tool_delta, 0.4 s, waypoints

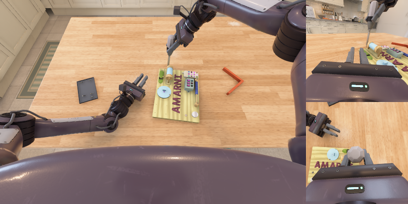R 79 465 541, -57 82 0, 0 0 100, 34. L -47 562 437, 50 0 86, 86 0 -50, 16. Base. Head 0 62. Camera 640, 0 89 46, 100 0 0

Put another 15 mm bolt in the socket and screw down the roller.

R498500504501501500466 L500500500500501500500 B500500500 E500499
